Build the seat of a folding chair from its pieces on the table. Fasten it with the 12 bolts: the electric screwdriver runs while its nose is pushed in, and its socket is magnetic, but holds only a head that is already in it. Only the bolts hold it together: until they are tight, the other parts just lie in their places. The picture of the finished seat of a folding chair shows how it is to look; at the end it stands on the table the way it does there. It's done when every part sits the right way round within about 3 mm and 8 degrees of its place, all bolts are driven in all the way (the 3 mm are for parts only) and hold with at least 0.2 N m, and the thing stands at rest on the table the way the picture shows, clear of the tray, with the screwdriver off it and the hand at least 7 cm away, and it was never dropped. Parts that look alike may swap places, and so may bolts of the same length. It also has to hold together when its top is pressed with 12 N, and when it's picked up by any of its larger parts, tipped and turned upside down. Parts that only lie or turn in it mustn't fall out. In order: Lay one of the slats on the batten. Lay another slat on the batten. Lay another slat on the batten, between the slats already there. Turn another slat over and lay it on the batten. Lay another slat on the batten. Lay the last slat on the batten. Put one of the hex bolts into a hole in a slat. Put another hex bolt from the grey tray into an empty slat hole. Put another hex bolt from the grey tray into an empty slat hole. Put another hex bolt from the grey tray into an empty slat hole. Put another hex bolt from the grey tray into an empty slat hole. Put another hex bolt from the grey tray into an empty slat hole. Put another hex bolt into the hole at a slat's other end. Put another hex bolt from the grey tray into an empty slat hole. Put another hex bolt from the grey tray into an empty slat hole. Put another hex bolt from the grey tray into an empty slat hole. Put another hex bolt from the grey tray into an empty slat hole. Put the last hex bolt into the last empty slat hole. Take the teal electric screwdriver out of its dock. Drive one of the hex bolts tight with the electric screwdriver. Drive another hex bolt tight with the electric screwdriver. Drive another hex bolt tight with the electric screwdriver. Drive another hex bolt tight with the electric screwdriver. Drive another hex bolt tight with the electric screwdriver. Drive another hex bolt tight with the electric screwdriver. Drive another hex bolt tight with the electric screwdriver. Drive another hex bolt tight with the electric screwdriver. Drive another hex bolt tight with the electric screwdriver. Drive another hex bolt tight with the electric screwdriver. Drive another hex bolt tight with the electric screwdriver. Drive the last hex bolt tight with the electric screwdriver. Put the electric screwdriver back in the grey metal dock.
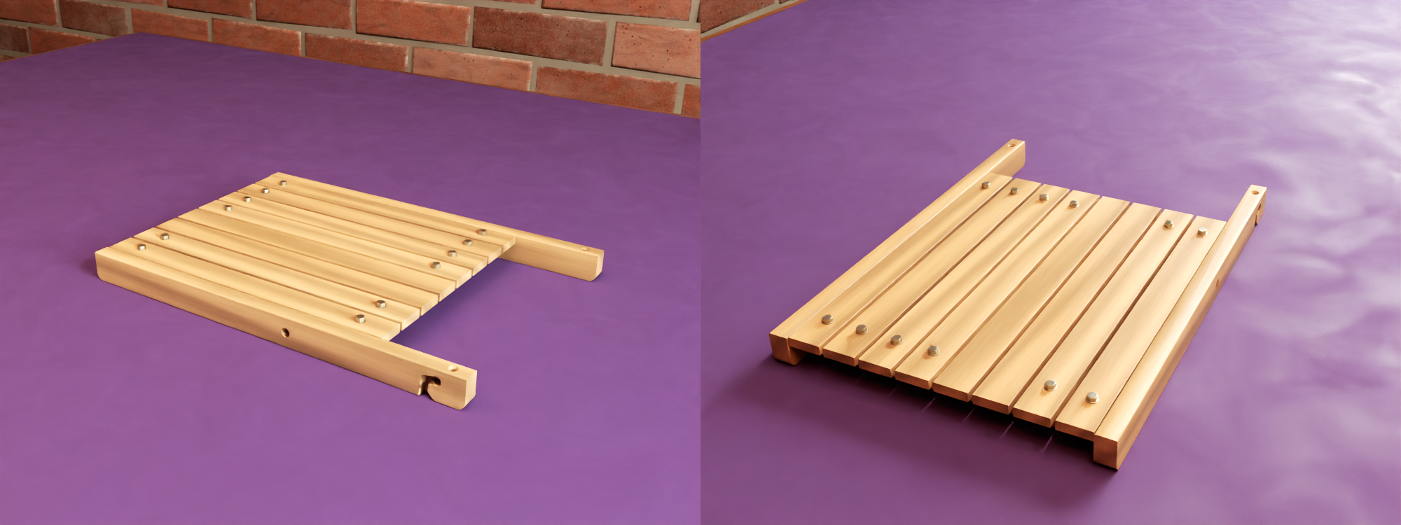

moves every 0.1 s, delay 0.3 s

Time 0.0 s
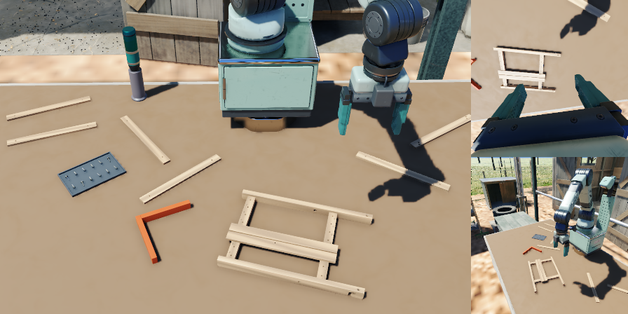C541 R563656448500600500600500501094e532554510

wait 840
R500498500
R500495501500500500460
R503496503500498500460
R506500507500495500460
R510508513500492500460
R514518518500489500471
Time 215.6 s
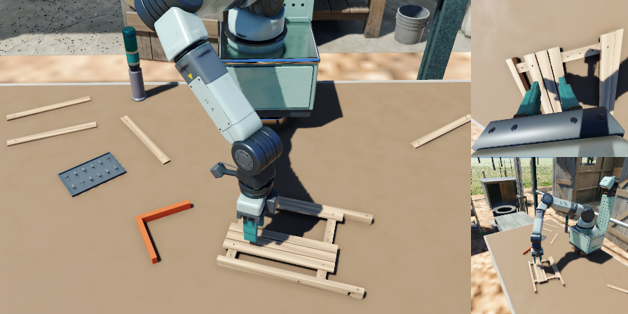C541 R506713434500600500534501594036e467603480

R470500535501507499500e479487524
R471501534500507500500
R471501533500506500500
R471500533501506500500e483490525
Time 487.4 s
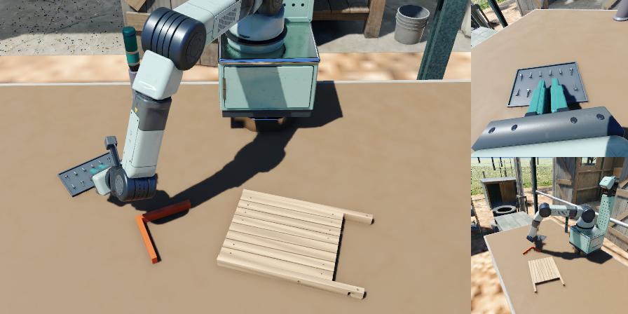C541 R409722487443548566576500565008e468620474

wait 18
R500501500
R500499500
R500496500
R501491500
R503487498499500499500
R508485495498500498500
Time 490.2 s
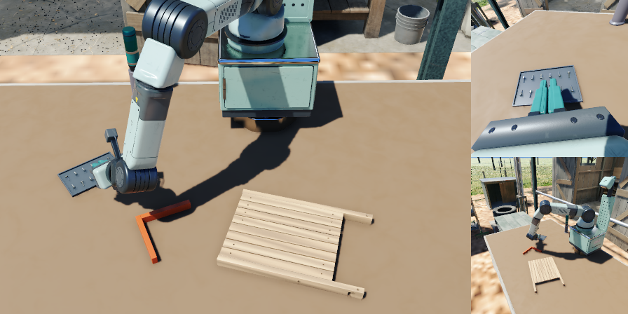C541 R412716486444551565576500565006e469614475

R539486477491500493500
R539487477491500492500e507473508
R540489477491501491500
R541491476491501491500
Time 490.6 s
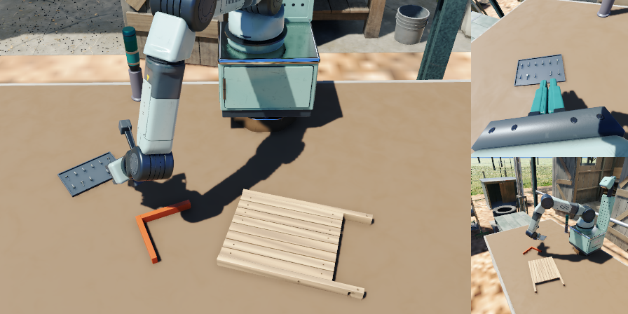C541 R427709477449563559576500565006e474601476

R543494474490500492500
R544497475490500492500
R545499474490500491500
R545501474490500491500
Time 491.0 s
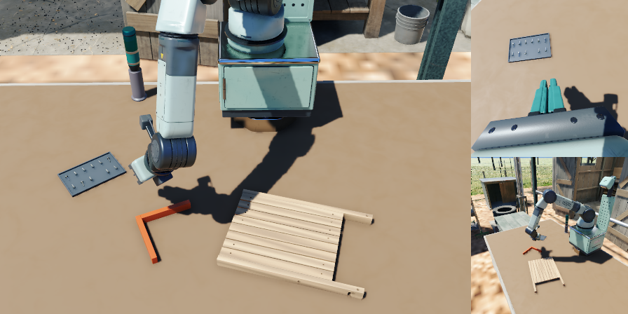C541 R445704467458576549576500565006e478591479

R544501475490500491500
R544501475489500491500
R543501475489500491500
R542501475490500491500e503497501
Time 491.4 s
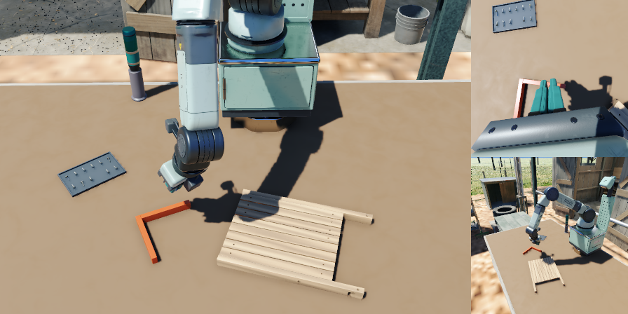C541 R464704456468588536576500565006e483585480

R543500474490500491500
R543500474490500491500
R545500472490500491500
R545502473490500491500
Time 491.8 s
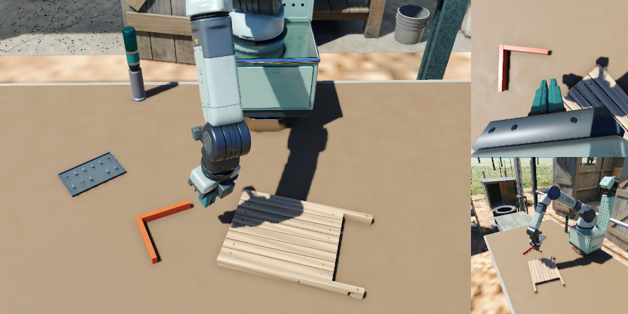C541 R483704445481596522576500565006e486583481

R543502474490500491500
R543502473489500491500
R544503474489500491500
R546505474490500491500
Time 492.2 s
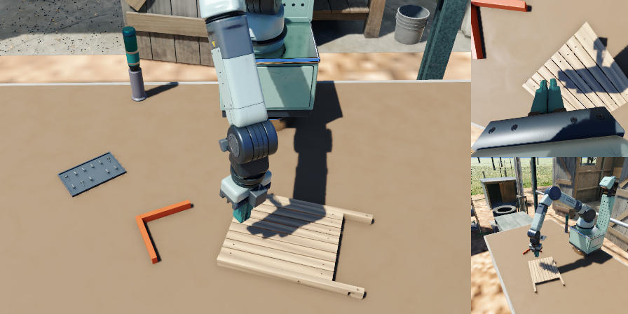C541 R503705433494600507576500565006e490584479

R545505473490500491500
R542504474490500492500
R539504477490500492500
R532506481492500493500
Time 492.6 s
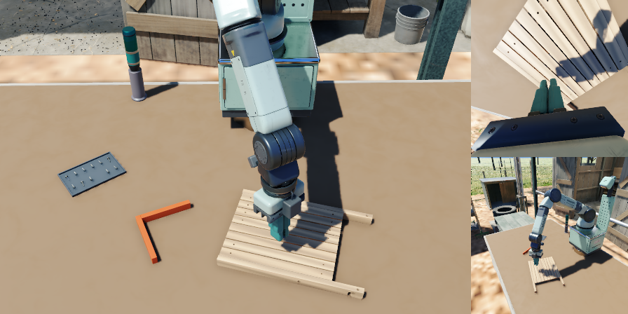C541 R523706421507599492576500565006e494587476

R522507486494500495500
R513507493
R505505497
R501503499
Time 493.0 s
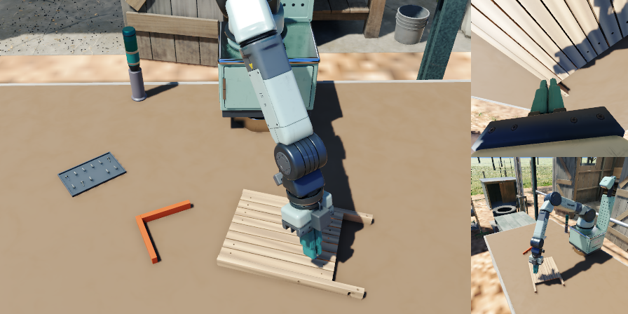C541 R538708412518596480576500565006e500592473

hold
hold
hold
hold
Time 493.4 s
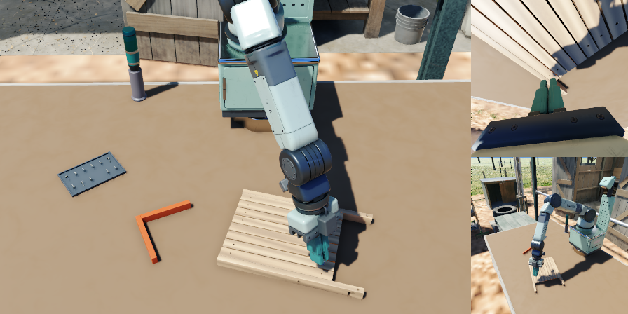C541 R541710411519596478576500565006e502594472

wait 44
R500504500
R500508500
R501512500
R501515500
R500513500
R499509500
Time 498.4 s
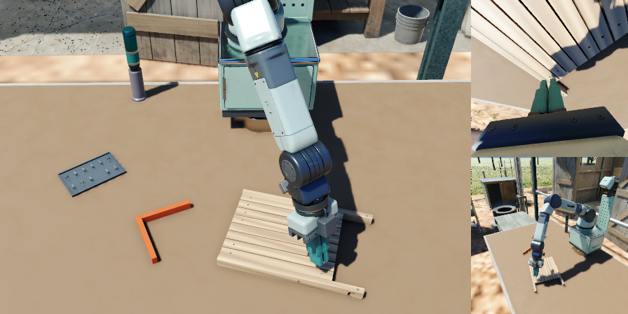C541 R541712411519596478576500565006e502595471

R500506500
R500503500
R500502500
R500502501
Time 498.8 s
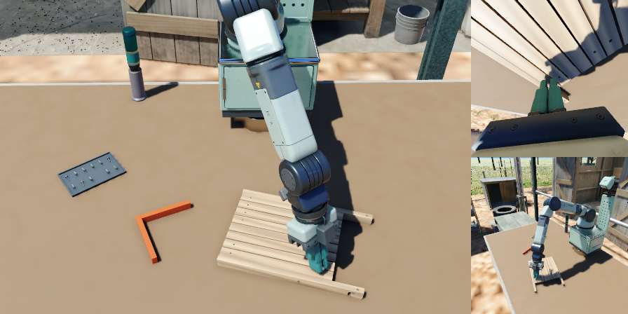C541 R541717411519596478576500565006e503599469

hold
R501501501
R500501500
hold
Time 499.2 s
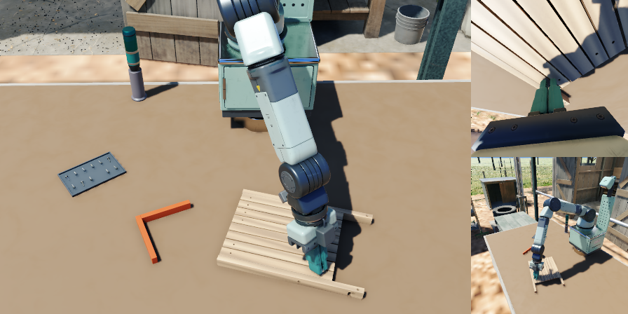C541 R541719411519596478576500565006e504600469

R499500499
hold
R500500499
R501500500
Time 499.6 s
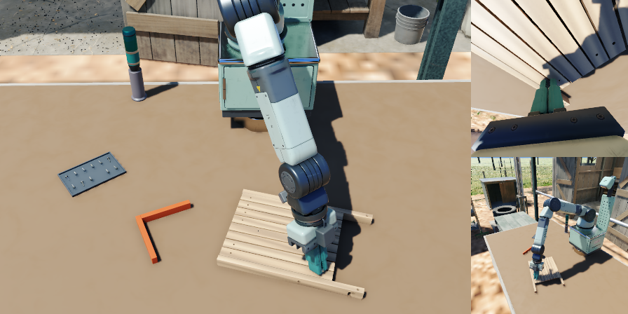C541 R541719411519596478576500565006e504600469

R501501500
hold
R500501500
hold
